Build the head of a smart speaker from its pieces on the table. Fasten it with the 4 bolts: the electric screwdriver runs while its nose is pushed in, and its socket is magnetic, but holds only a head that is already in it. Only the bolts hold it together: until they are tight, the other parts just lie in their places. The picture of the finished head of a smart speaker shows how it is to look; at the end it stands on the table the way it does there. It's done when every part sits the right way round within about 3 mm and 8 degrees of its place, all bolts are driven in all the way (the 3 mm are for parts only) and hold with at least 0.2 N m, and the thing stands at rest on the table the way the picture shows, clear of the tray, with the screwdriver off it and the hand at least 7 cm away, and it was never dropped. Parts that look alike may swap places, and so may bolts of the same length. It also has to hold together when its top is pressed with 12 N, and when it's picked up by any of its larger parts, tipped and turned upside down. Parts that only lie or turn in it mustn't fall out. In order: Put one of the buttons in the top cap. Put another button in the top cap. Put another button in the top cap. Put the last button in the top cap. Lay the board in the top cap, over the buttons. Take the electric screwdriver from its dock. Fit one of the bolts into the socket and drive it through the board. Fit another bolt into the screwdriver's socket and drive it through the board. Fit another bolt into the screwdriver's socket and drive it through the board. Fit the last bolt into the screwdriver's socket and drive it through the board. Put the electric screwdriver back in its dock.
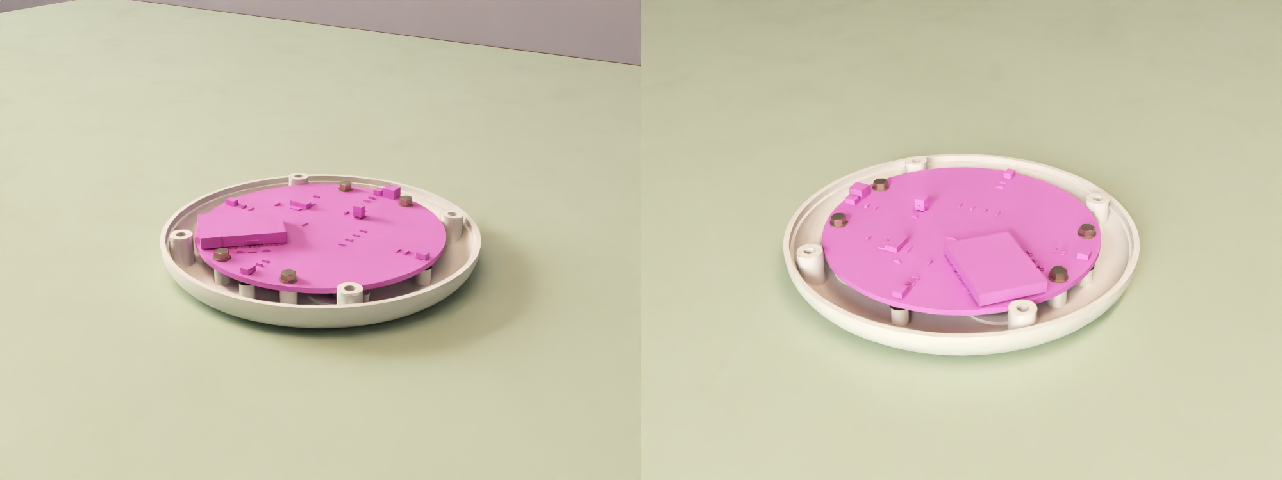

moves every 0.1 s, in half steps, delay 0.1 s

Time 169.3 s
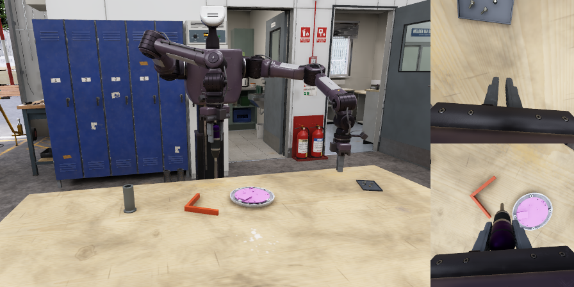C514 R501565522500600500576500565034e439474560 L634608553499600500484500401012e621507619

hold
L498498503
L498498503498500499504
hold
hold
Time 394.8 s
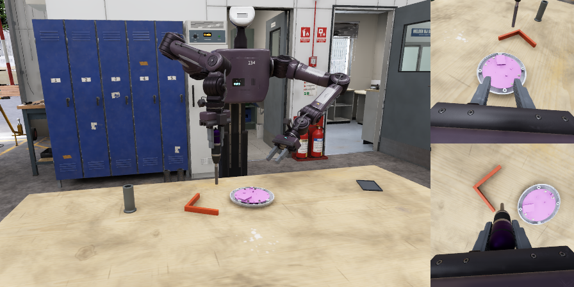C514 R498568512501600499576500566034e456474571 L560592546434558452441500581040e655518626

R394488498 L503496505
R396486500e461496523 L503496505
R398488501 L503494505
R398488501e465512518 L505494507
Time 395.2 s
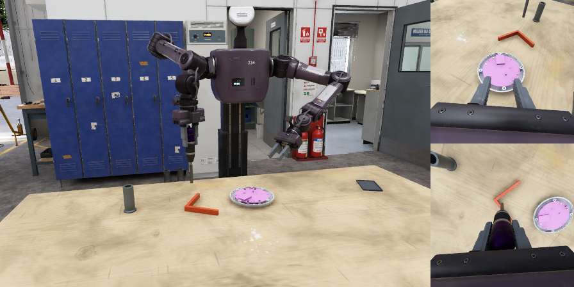C514 R475566511501600500576499566034e444473577 L561590547434558452442500581040e656517628

R398486501
R398484501 L505498504
R399486499 L503496502
R400486498 L503496502
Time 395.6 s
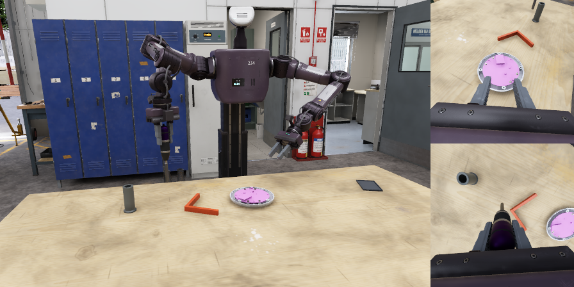C514 R452564511501600500576500566034e436475582 L562589547434558453442500581040e657516629

R400486498
R404486499
R413486500 L502498504
R429488500
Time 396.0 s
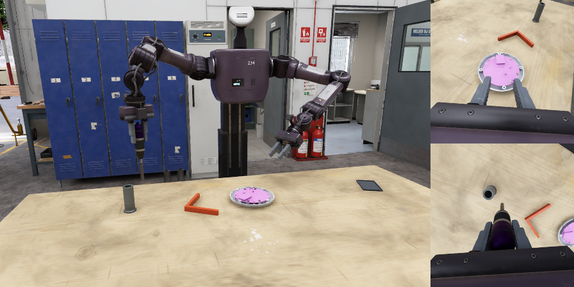C514 R429561510501600500576499565034e433477584 L562589547434558453442500581040e657516629

R454494500
R476500501 L503500502
hold
hold
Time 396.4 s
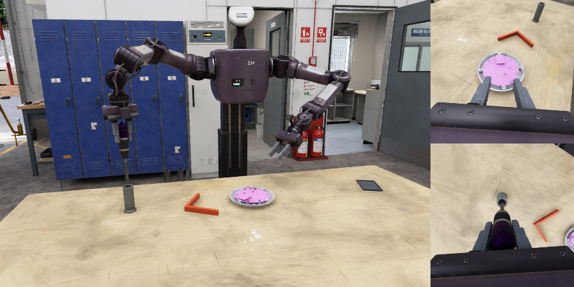C514 R417561509501600499576500565034e435479582 L562589548434558452442500581040e657516629

hold
hold
hold
hold
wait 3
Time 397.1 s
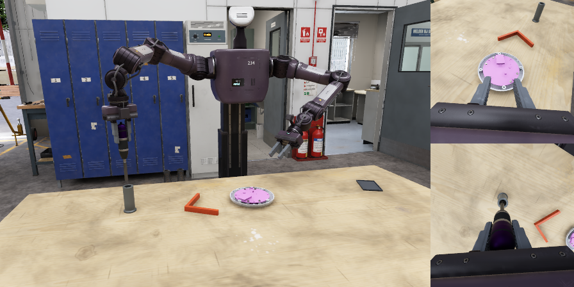C514 R417561509501600499576500565034e435479582 L562589548434558453442500581040e657516629

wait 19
R502500504
R503508505
R505512504
R505514504498500499500
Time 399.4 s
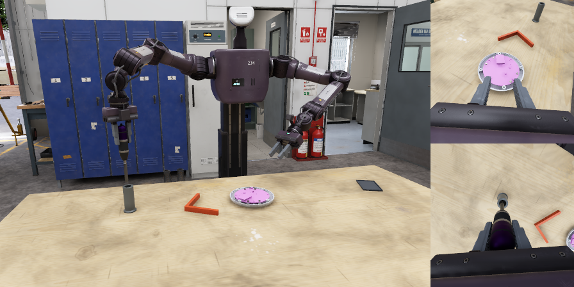C514 R418563509501600500576500565034e435479582 L562589548434558453442500581040e657516629

R503520502
R501530506e501528493
R499538504
R502544504
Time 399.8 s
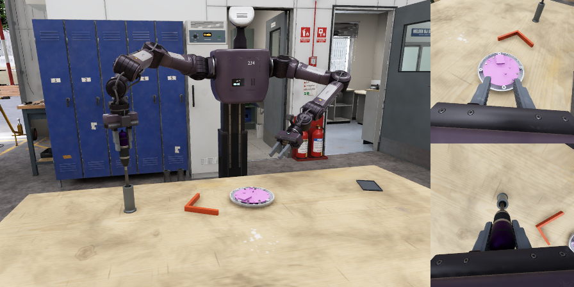C514 R418569509501600499576500565034e434483581 L562589548434558453442500581040e657516629

R503546502
R502546504e506538489
R501540506 Le498498493
R502528507
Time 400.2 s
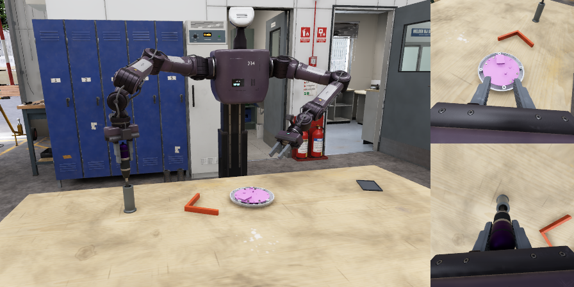C514 R417582509501600499576500565034e434491580 L562589548434558453442500581040e657516629

R505512504
R503502505
hold
hold
hold
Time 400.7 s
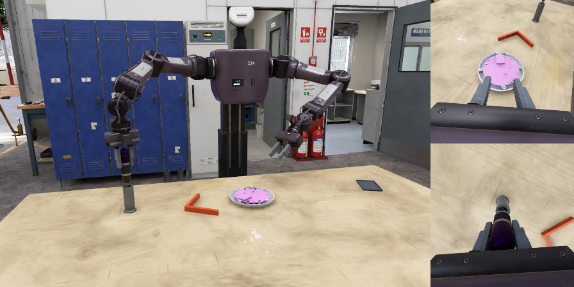C514 R418584509501600499576500565034e434492580 L562589548434558453442500581040e657516629

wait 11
R503500505
R503508505
R505512504
R505510504
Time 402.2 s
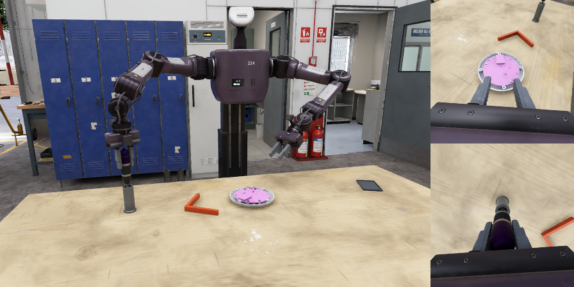C514 R418585509501600499576500565034e434492580 L562589548434558453442500581040e657516629

R505508504e508518493
R501508506 Le498500496
R499506507
R502502504
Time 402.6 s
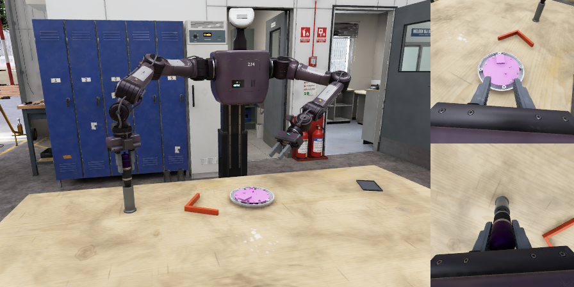C514 R418589509501600499576500565034e434495579 L562589548434558453442500581040e657516629

R503506505
R503504505
R502502504
hold
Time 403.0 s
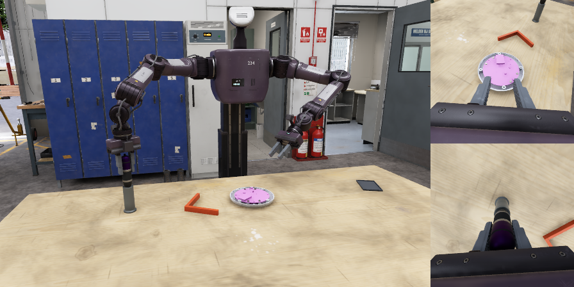C514 R418590509502600499576500566034e435495579 L562589548434558453442500581040e657515629

hold
hold
hold
R502500504499500502522
hold
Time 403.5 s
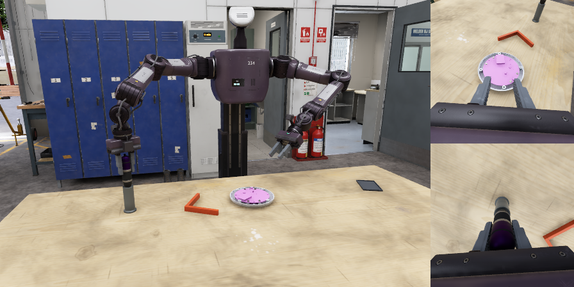C514 R418590509501600499576500565034e435496579 L562589548434558452442500581040e657515629

R501500506500500500500
hold
R502500504
hold
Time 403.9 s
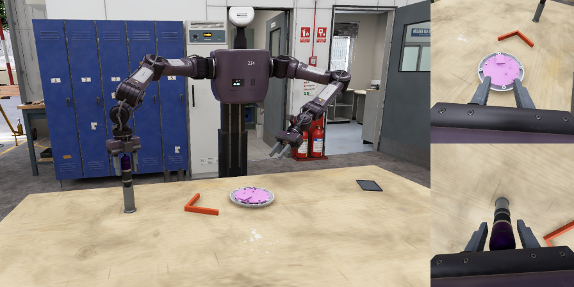C514 R418591509501600499576500565056e434496579 L562589548434558453442500581040e657515629

R502492504
R502480504
R501462506
R501440506
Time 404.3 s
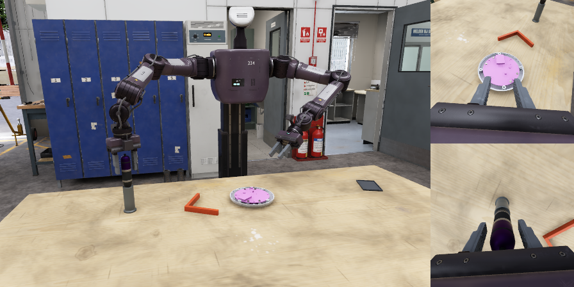C514 R418587509501600499576500565056e434494580 L562589548434558453442500581040e657515629

R500422503
R502416501
R502424501
R503444502
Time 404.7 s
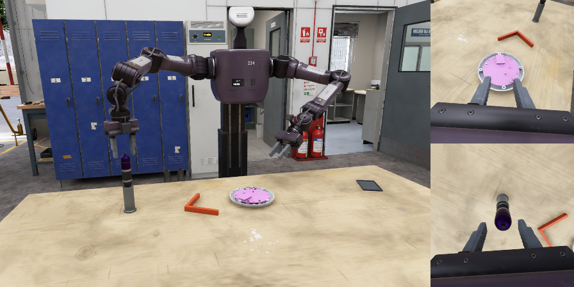C514 R418570509501600498576500566056e433486581 L562589548434558452442500581040e657515629

R505466504
R503484505
hold
hold
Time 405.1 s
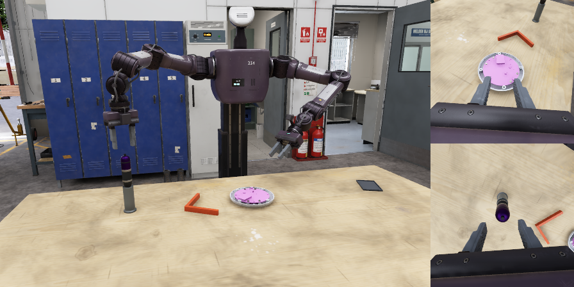C514 R418566509501600499576500565056e433485582 L562589548434558453442500581040e657515629

hold
hold
hold
hold
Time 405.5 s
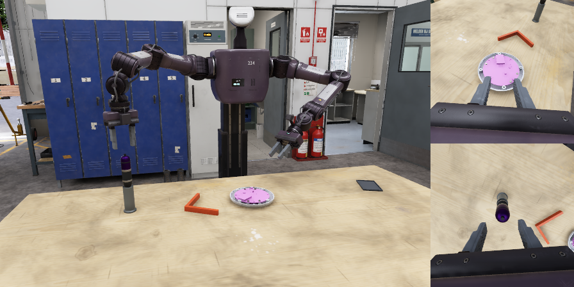C514 R418566509501600499576500566056e433485582 L562589548434558453442500581040e657515629

hold
hold
hold
hold
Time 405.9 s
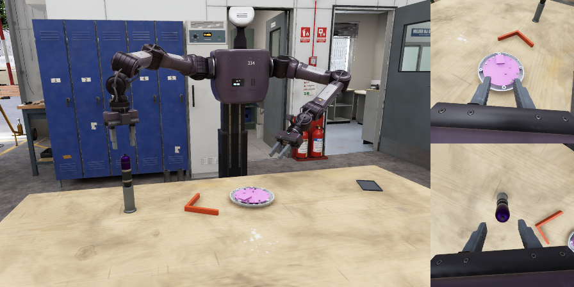C514 R418566509501600499576500566056e433485582 L562589548434558453442500581040e657515629

done
